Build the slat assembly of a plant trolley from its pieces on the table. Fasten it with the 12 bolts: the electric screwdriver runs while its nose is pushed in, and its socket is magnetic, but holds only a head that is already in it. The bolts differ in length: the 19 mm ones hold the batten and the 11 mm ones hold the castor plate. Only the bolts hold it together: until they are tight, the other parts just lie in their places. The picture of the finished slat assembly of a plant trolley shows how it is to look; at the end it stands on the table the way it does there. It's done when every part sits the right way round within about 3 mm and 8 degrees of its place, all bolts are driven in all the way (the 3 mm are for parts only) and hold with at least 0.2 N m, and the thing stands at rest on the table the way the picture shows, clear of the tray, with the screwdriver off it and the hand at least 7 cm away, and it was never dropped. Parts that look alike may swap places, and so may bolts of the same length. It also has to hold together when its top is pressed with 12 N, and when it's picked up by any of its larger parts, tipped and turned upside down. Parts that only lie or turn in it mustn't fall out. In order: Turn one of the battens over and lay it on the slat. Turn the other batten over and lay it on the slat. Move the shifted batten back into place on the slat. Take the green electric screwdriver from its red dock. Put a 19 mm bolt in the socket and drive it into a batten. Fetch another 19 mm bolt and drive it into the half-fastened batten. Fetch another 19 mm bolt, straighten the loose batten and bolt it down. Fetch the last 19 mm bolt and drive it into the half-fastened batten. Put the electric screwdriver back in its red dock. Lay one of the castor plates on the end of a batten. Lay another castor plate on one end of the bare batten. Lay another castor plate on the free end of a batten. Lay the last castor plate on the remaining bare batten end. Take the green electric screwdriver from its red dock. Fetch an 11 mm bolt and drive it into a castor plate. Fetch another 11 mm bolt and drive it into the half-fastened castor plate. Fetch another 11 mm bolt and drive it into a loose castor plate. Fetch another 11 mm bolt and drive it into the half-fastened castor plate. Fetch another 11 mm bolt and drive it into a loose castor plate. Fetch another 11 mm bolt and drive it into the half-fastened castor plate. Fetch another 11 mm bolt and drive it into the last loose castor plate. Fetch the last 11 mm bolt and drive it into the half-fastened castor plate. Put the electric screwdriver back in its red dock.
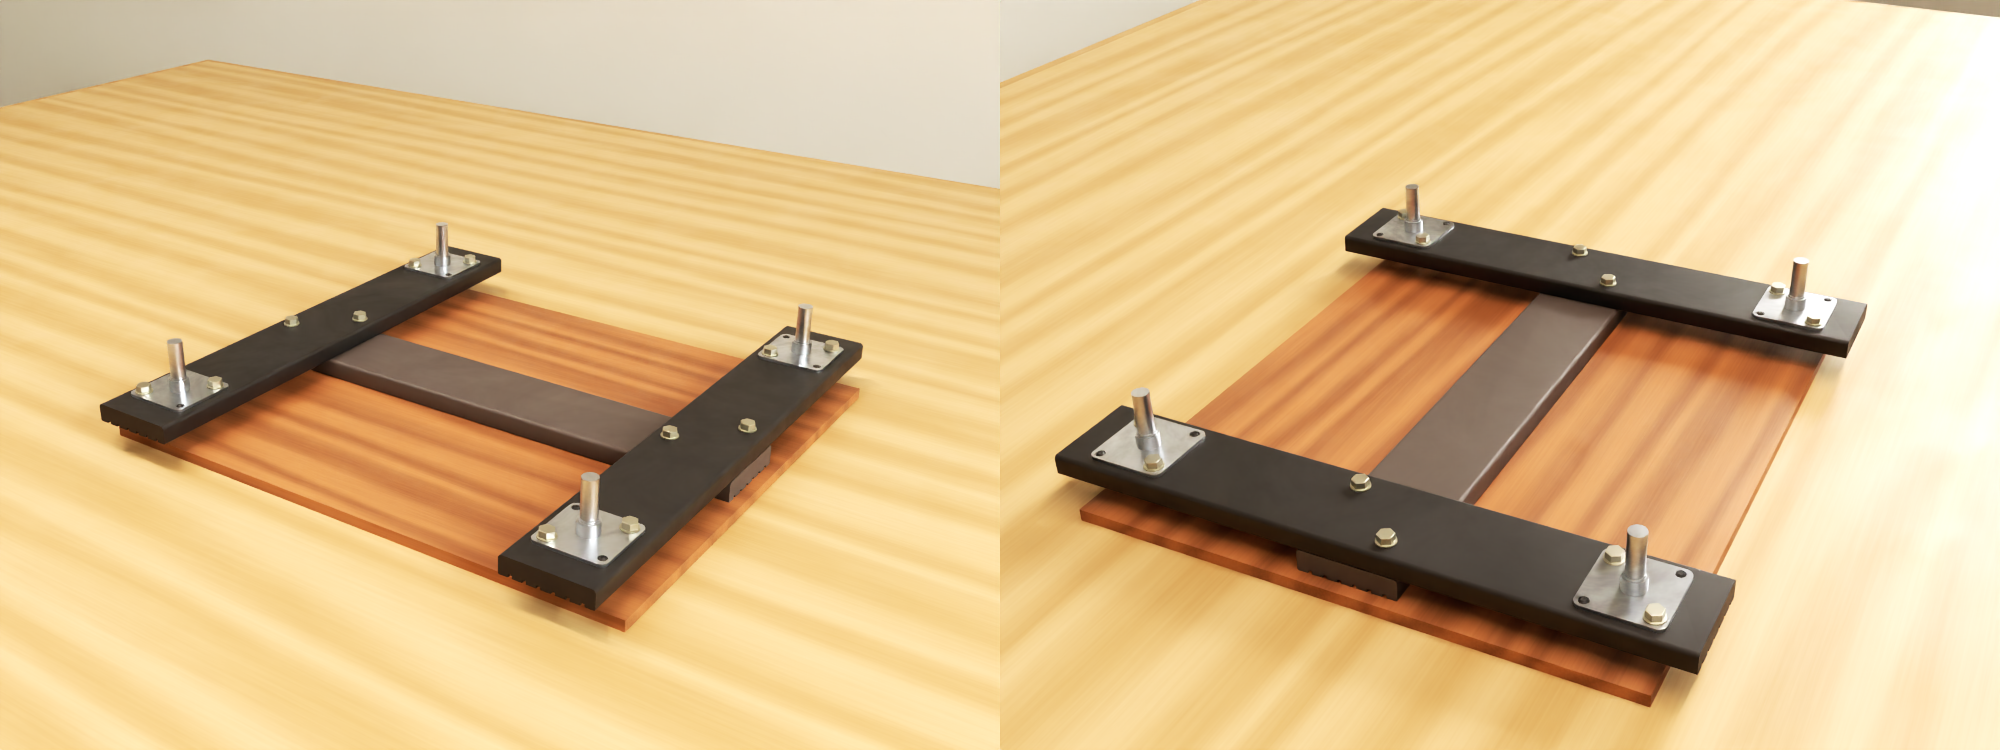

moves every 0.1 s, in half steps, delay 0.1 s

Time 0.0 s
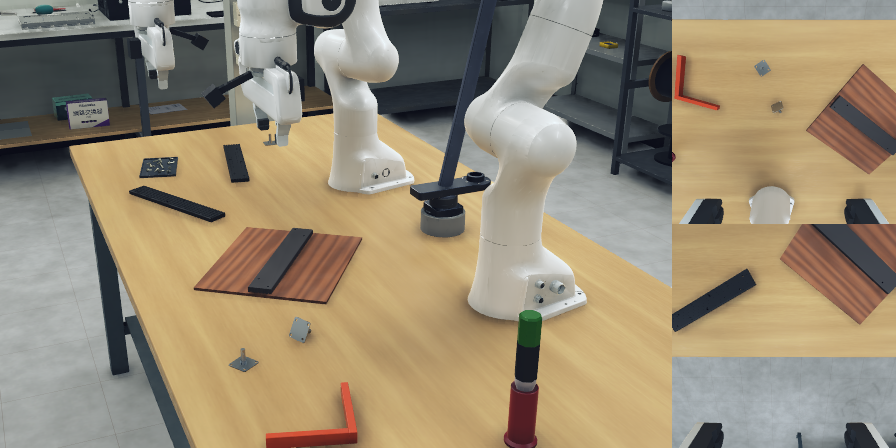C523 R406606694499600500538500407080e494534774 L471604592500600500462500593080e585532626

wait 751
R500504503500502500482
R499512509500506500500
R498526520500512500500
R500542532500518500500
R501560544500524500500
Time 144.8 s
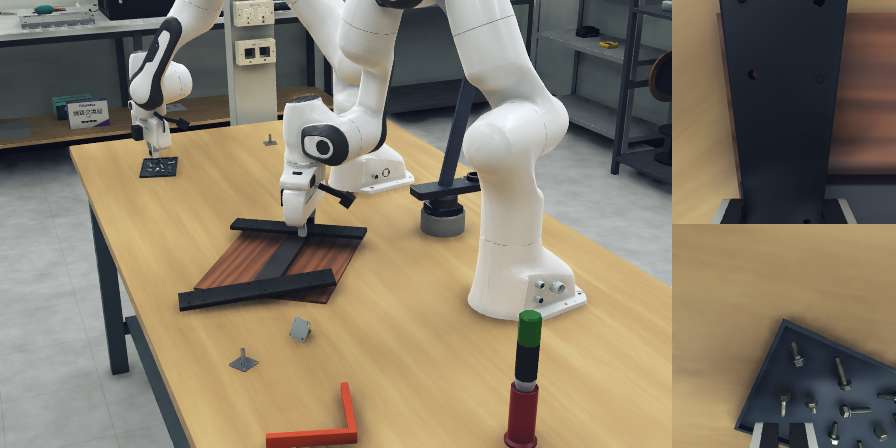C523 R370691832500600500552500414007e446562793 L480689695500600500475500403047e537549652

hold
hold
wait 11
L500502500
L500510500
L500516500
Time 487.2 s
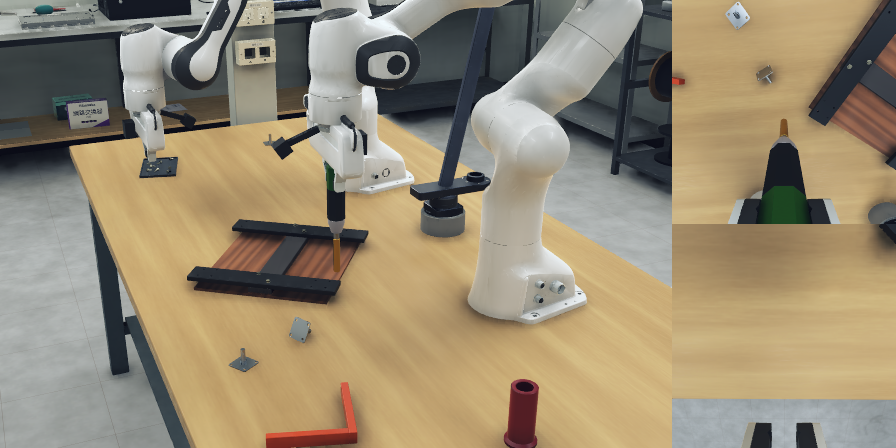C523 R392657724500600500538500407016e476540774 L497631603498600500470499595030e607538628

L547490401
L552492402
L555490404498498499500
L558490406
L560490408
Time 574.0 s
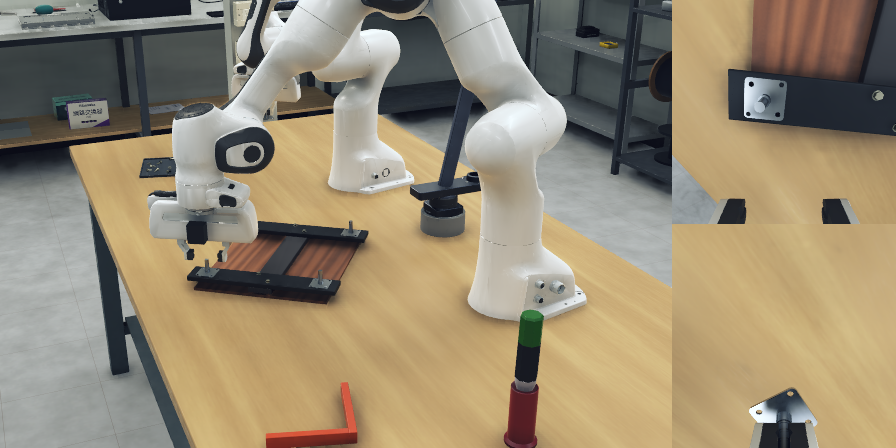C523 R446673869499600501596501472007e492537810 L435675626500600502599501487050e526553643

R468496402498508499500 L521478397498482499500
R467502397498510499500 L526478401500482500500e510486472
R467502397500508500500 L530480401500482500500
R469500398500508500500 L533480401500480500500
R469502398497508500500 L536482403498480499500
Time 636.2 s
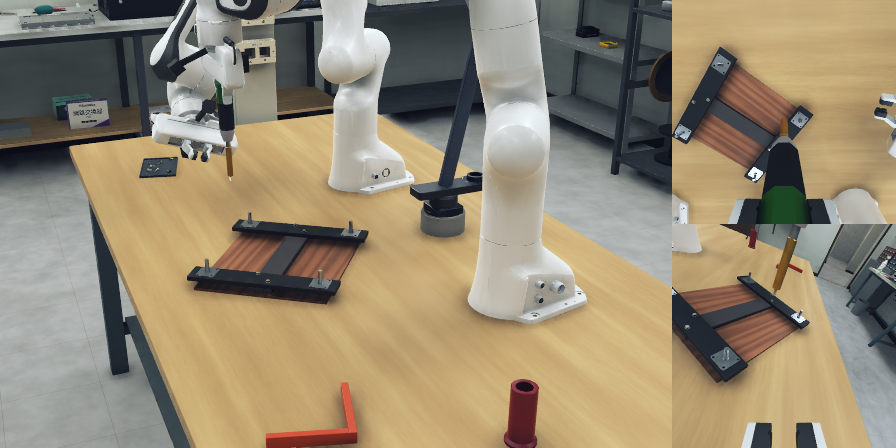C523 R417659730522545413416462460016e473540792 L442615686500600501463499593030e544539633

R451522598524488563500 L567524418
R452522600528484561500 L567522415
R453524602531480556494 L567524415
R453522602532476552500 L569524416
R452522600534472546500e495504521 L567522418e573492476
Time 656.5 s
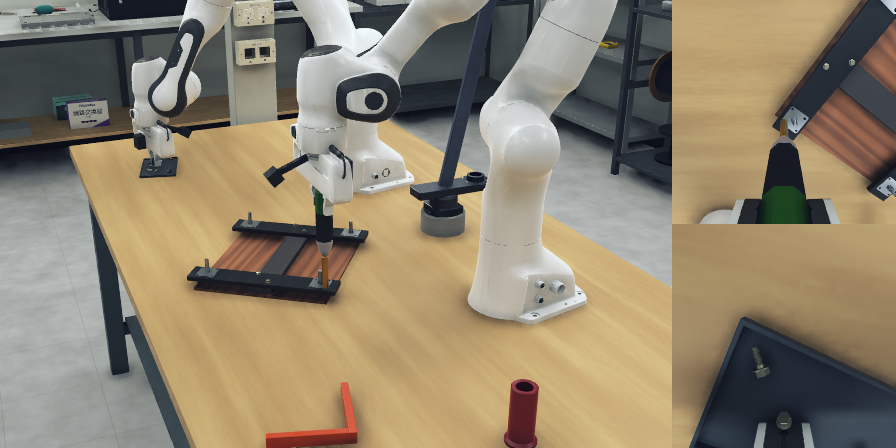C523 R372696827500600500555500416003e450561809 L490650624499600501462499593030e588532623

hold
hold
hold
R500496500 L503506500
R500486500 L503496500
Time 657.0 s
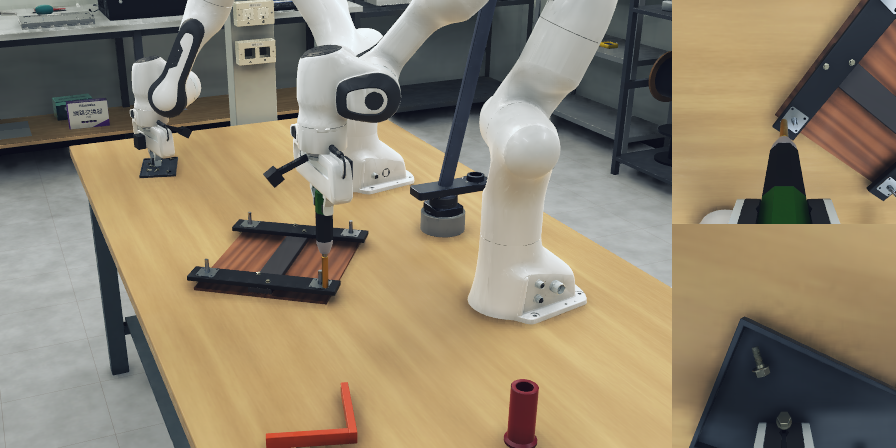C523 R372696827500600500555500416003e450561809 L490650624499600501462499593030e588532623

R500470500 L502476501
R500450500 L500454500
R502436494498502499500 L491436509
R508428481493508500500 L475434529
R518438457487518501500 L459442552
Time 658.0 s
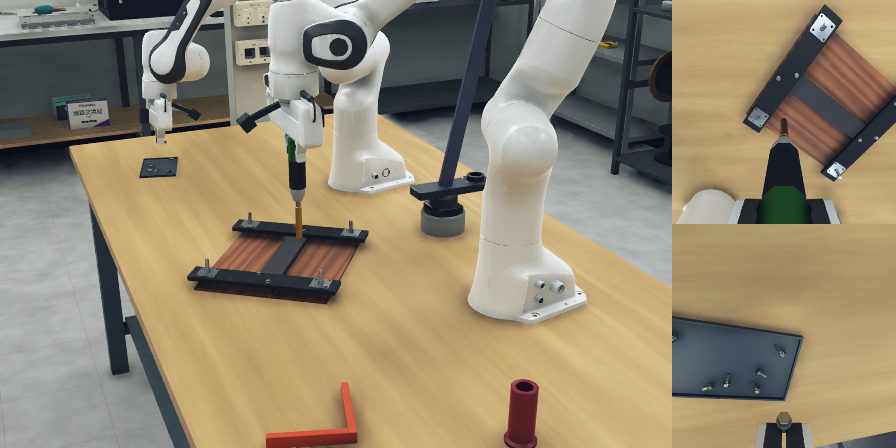C523 R381675808494598479529482406003e466545803 L476629643499600500462499593030e586532624

R543486403464538492500 L439462577
R543484403465536488500 L439464577
R544484402464534485500 L438464578
R544486402465532480500 L439464580
R546486403463528476500 L440462578499500502500
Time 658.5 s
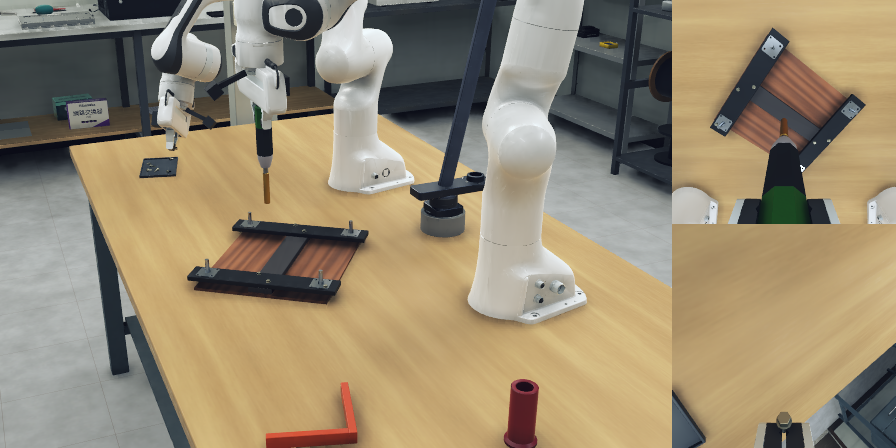C523 R393671782490587452494451413003e474540798 L460619664499600500462499593030e569532627

R546484403463526472500 L439464577
R544484402464524468500 L439464577
R544484402465522463500 L439464577
R543484403465520459500 L439464580
R543484403466516454500 L442466576
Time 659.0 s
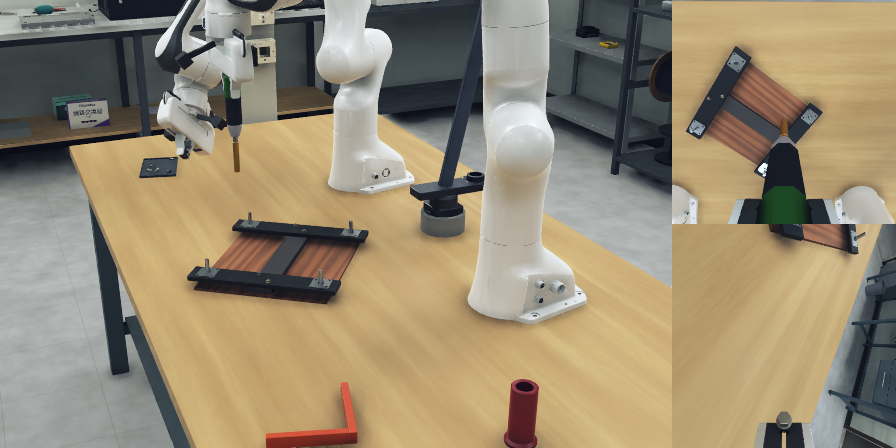C523 R405667756495570428458434438003e478538792 L443609685499600499462500593030e549537631

R545484404468512451500 L450480565
R546484403469508447500 L463502545
R546484403471504443500e465518512 L480522525
R547484406474502443500 L490524510
R547484406477500442500 L499516504
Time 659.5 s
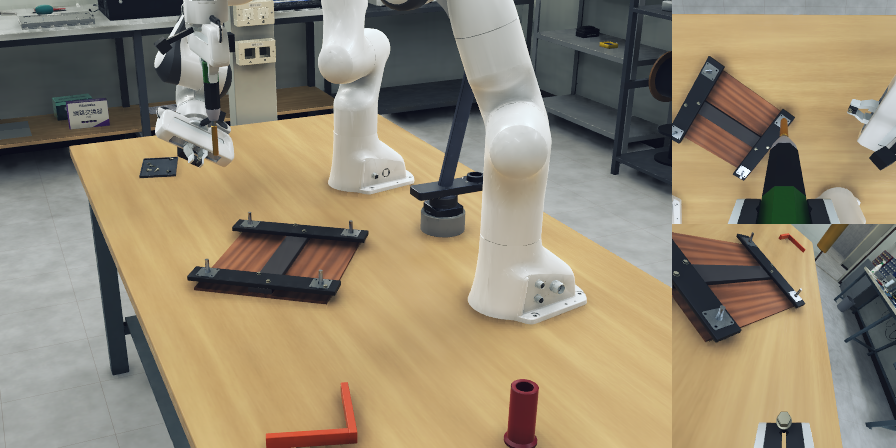C523 R417663730513545412423449462003e473540792 L432607700499600499462500593030e534545636

R545484404478496441500 L500506500
R543484411481494443500 L501500498
R538486422486492451500e447538509
R531488439489492460500 L500498500
R520492461491494474500
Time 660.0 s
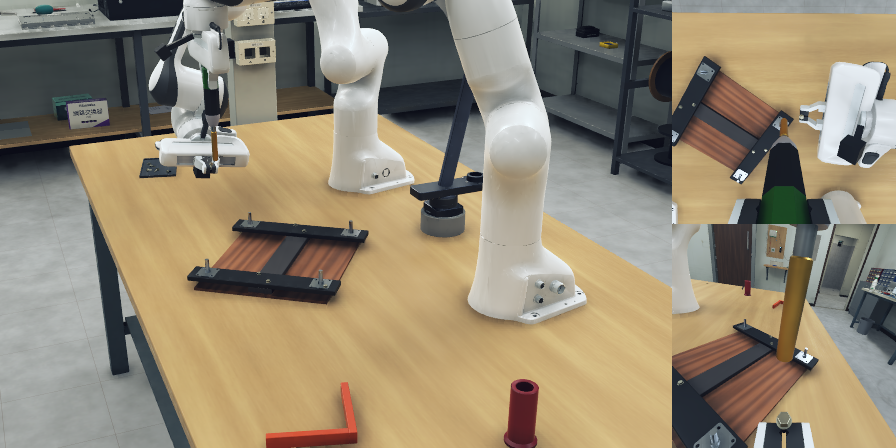C523 R429659706533518407407489465003e460548794 L432610700498600500462500593030e534545636

R510494478495498487500
R503498492499500494500
hold
R500500500
hold
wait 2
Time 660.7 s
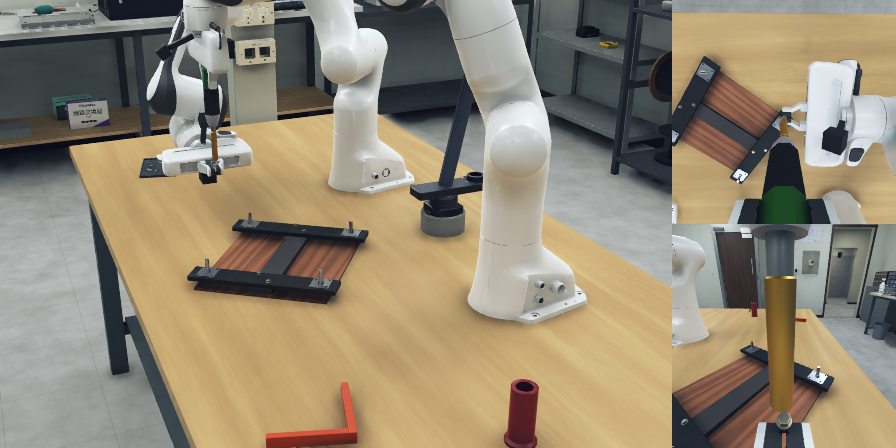C523 R432658700537510408407499463003e456551794 L431610700498600500462500593030e533545636

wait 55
L500500500
L500506497
L501512496
L500512497
L500508500
L502504501
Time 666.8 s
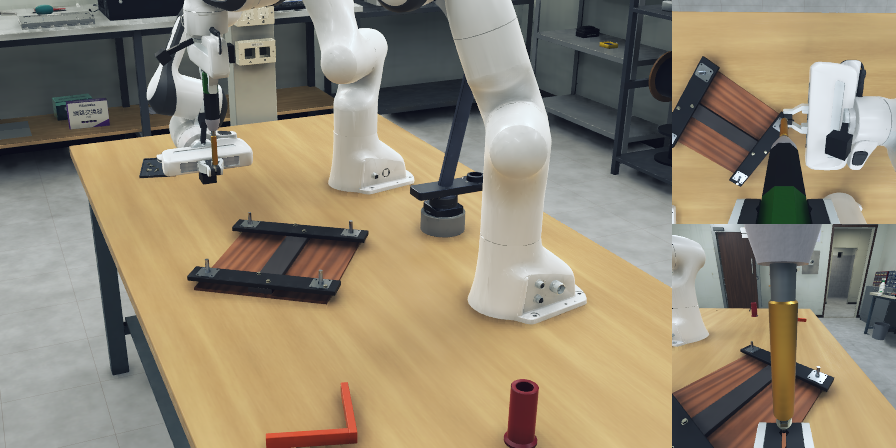C523 R432658700537510408407499463003e456551794 L431612700498600500462500593030e533545636

L500502503
L499502504
L498502503
L498502503
L499502504
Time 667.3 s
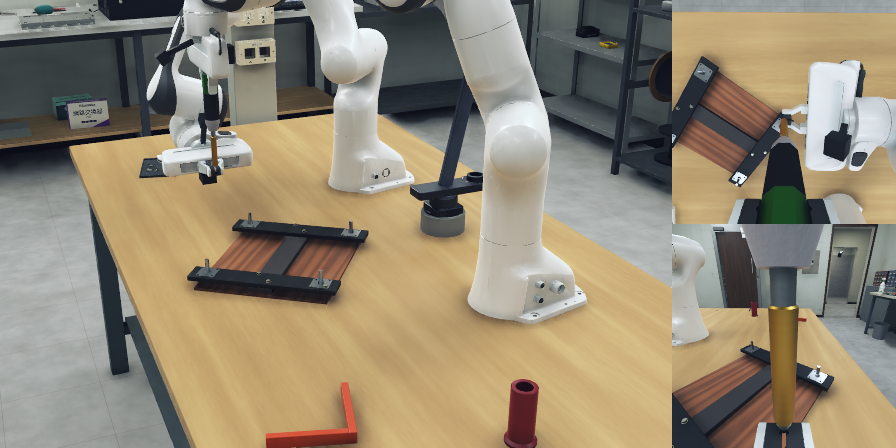C523 R432658700537510408407499463003e456551794 L431613700498600499462500593030e533546636

hold
hold
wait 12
R500498500506500502500 L500502500
R500498500512500504500 L500502497
R500498500514500505500 L500502497
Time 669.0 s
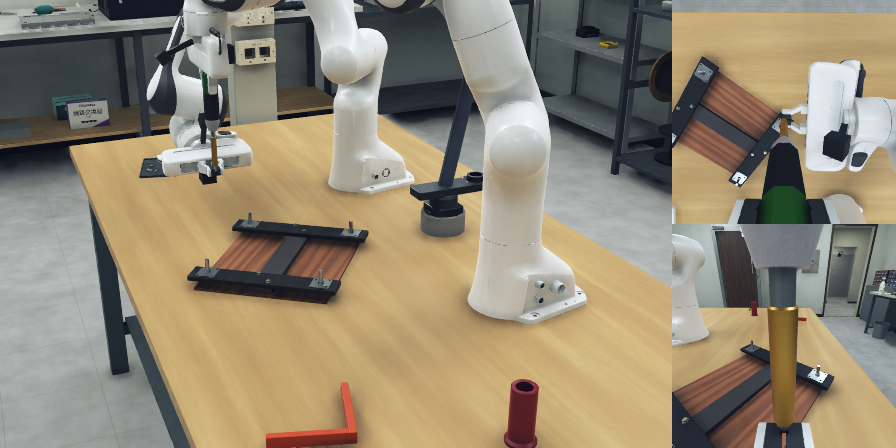C523 R432658700537511408407500463003e457551793 L431613701498600499462500593030e533546637

R499498502513500506500 L501506498
R499498502513500506500 L501508498
R499498502509500504500 L500508500
L500510500
R500496500502500501500 L500512500
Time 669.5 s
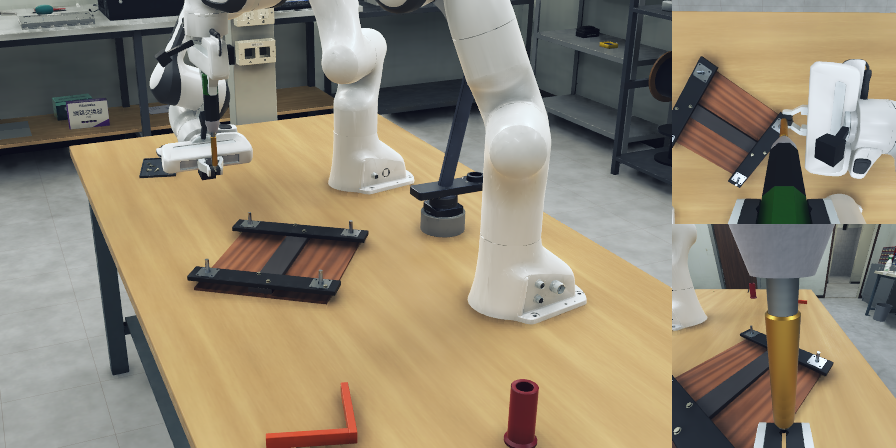C523 R431658700536524410407500463003e462546790 L431613700498600500462500593030e533546636

L500512500
hold
hold
hold
L500500500
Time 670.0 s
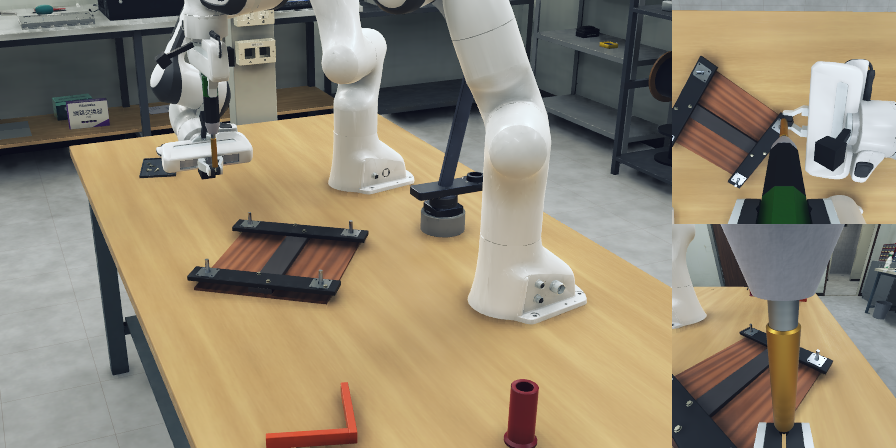C523 R431658701536525410407499463003e463546789 L431614700498600499462500592030e532546637

L500498500
hold
L499502502
hold
hold
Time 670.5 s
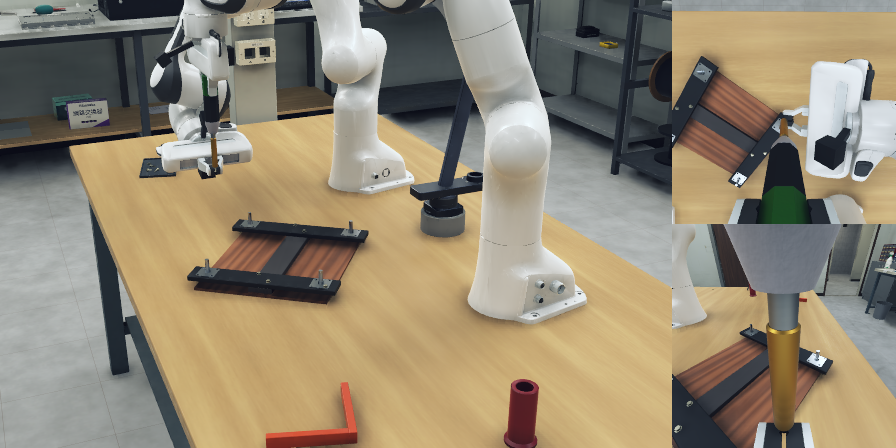C523 R431658701536525410407499463003e463546789 L431614700499600499462500593030e532546637

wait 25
R500500500500500500514
R500500500500500500513
hold
hold
hold
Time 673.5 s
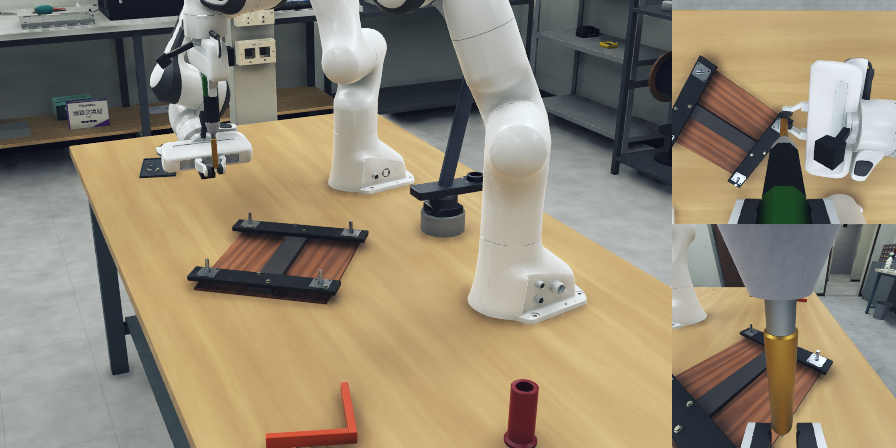C523 R431658700536525410407499463016e463546789 L431614701499600500462500593030e532546637

hold
R498500503 L500494500
R494496513 L502488501
R487492530499500502500 L503484500
R480488549499498504500 L504482498
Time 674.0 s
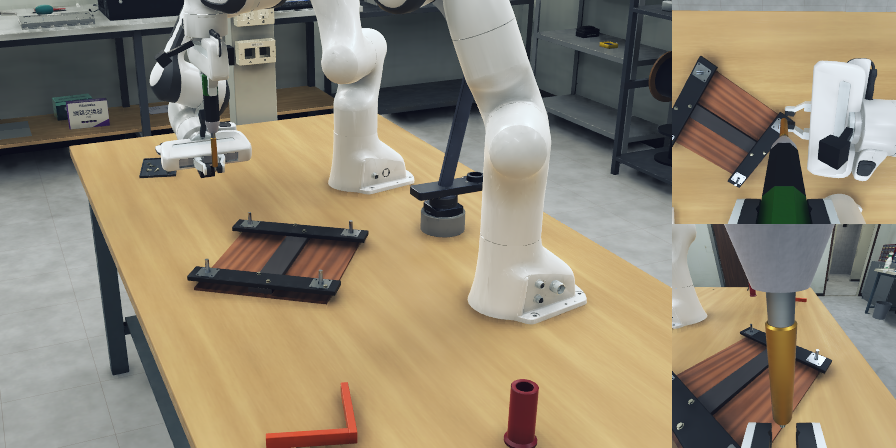C523 R430657702536525410407499463016e464545790 L431613701498600500462500593030e533546637

R474492562499496519500 L510490485
R471500563497494539500 L523500470
R471506558497492557500 L538512453
R472510554497490564500 L551520438
R473512552498486565500 L559524426
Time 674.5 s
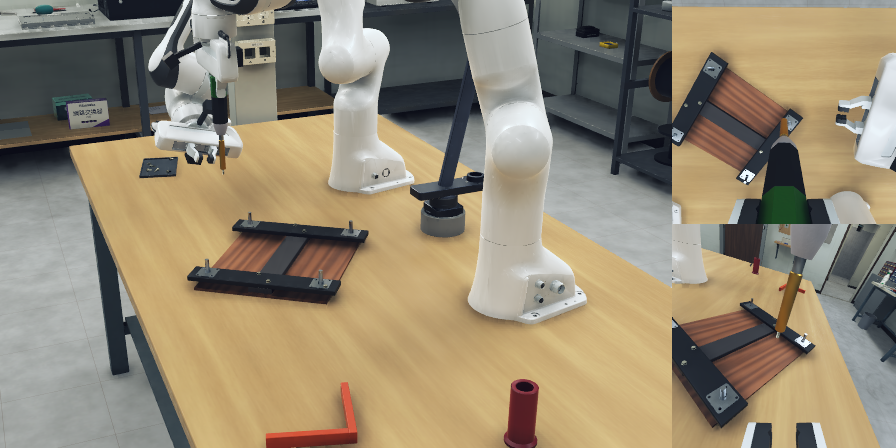C523 R423656718531534411415468459016e470542792 L437614693498600500462499593030e539542634

R475514553501484564500 L562524422
R473512552503484566500 L563526420498500499500
R474512550504482564500 L562524422
R473512549505480562494 L564526423
R474512550506478561500 L564524423
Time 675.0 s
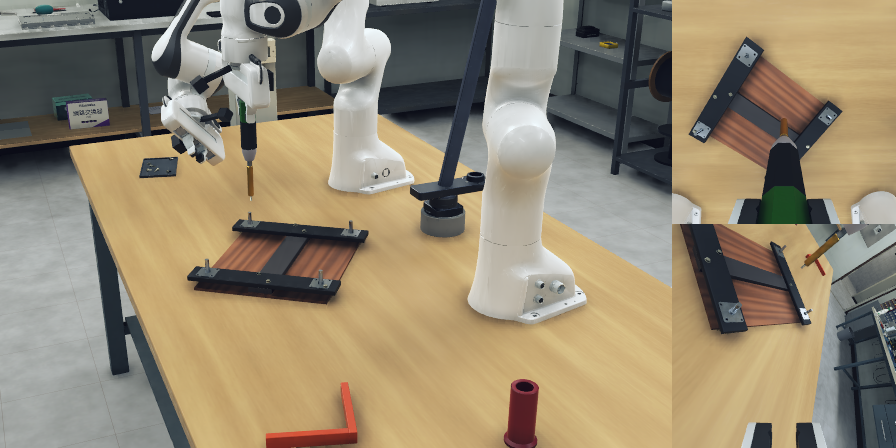C523 R416660732519550415457427447016e476539791 L454621672498600500463499593030e559534629

R473512552509474560500 L564526423
R473512552512472560500 L564524423
R473512552511472557500 L564524423
R474512555513470555500 L564524423
R474512555514468556500 L564524423
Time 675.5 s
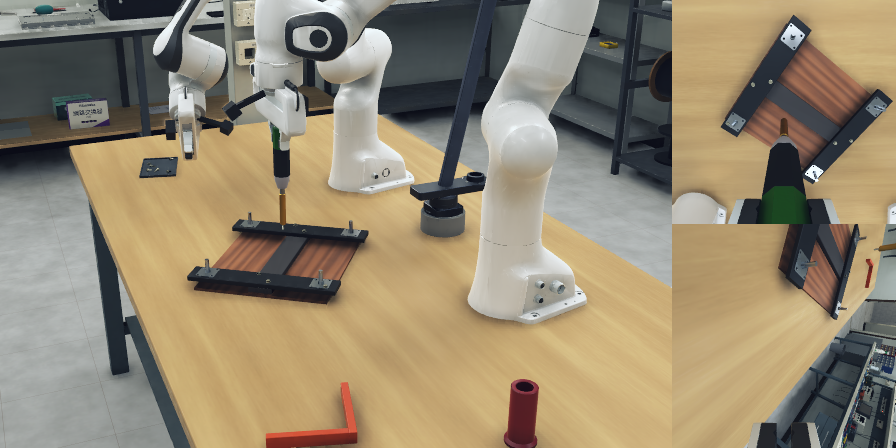C523 R409663747508564424516424438010e478538791 L472628651498600500463499593030e579532626

R473512552515464555500 L563524424
R473512552518462551500 L554528433
R472512554518460547500 L539536452
R474512555519458545500 L524538473
R474514555521456544500e493504517 L511530488
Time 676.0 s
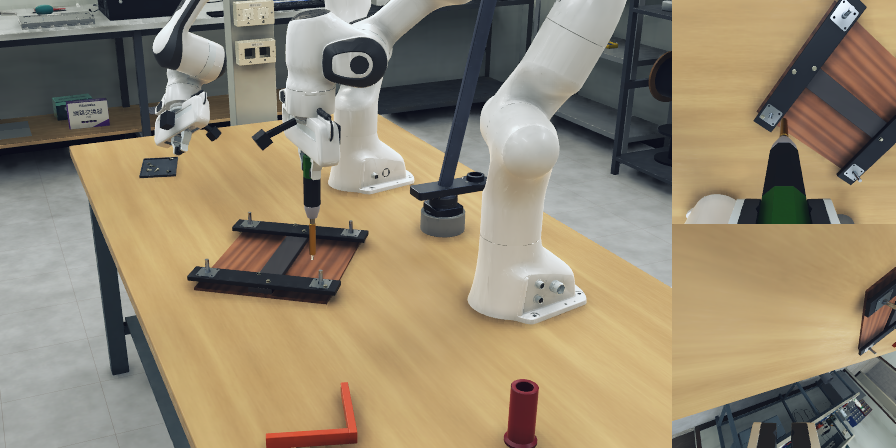C523 R401666762499576435570455445010e478538793 L486637634498600500462499593030e593533624

R474512555522454542500 L502518497
R475510553521452539500 L500508500
R475510553521450537500
R474512555522450535500
R473514557523448530500
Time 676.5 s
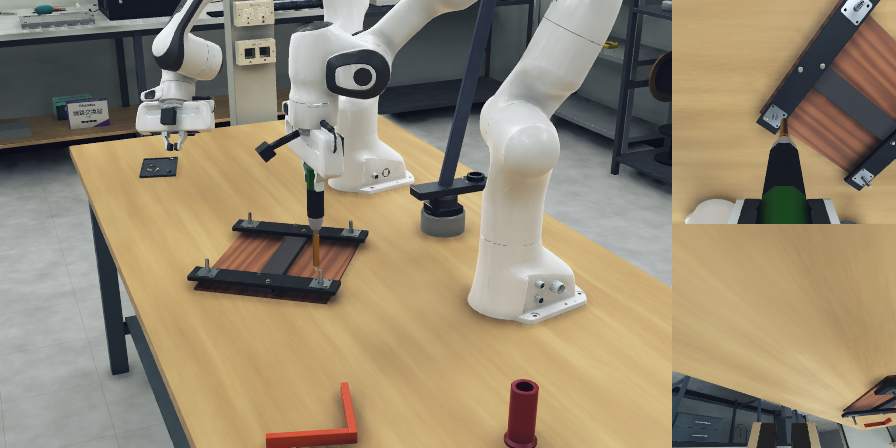C523 R395669777495586450598495482010e476539797 L486641633498600500462500593030e591533625

R474512555522446528500
R475512556523444526500
R474512555523444523500
R474512555522444520500
R474514555522442518500
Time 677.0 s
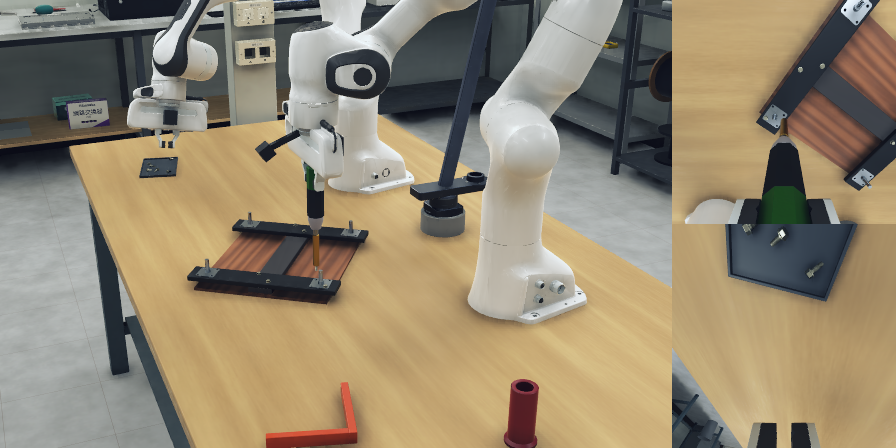C523 R387672792495594466591518536010e472542802 L486641633498600500462500593030e591533625

R474512558523440516500
R474512558522440513500
R473510557521440512500
R475512556520440509500
R475512556520438507500
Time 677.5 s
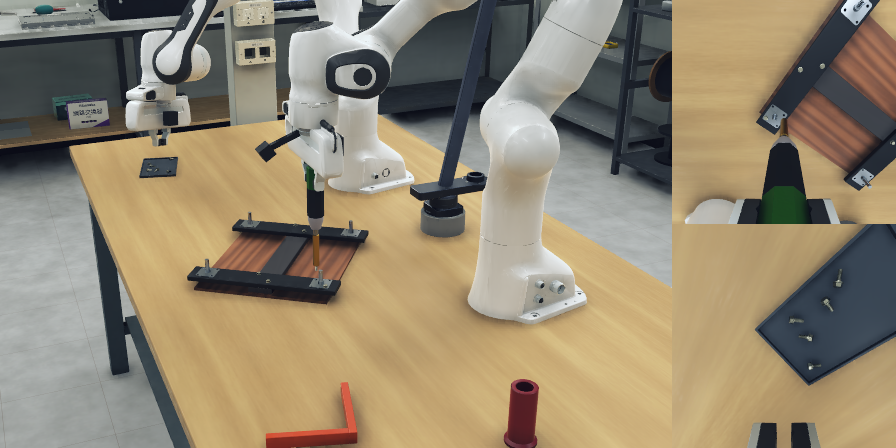C523 R380675807497599484552516584010e467546807 L486641633498600500462500593030e591533625

R474512555519438504500
R476516552519442501500
R478524546516452501500
R485538531512468501500
R495554514504486501500
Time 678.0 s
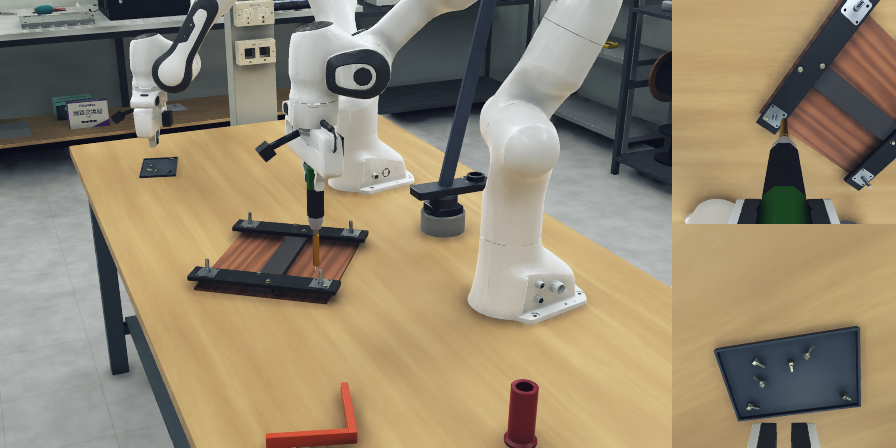C523 R374681821499600499502501600010e461552812 L486641633498600500462500593030e591533625

R500554500
R503542500500502500500
R500524500
hold
hold
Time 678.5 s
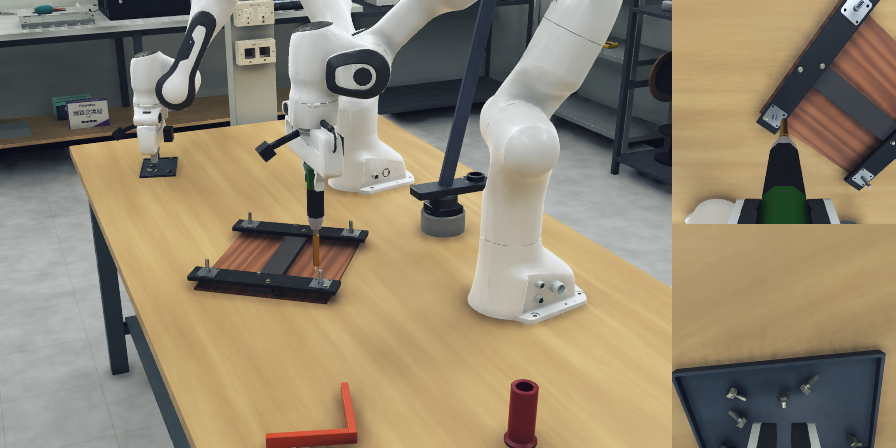C523 R374691822500600501498499600010e455558814 L486641633498600500462500593030e591533625

hold
R500500500
hold
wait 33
L500500500
L498512499
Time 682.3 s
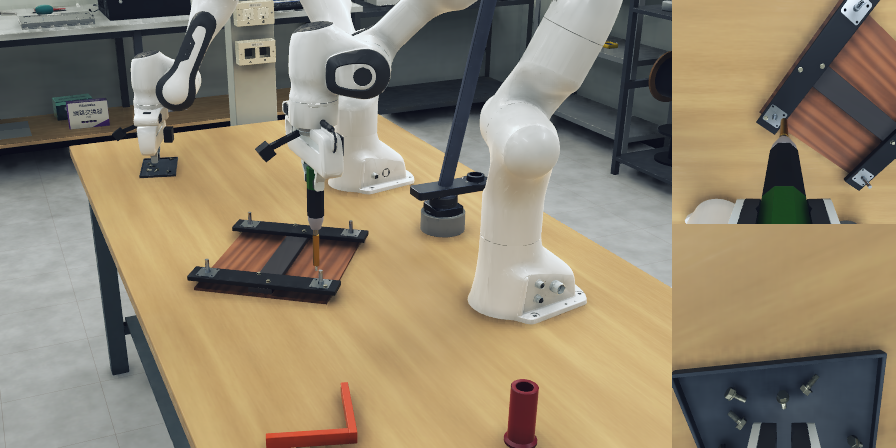C523 R374691822500600501499499600010e454559814 L486641633498600500462500593030e591533625

L497524498501500498500
L497524498
hold
hold
hold
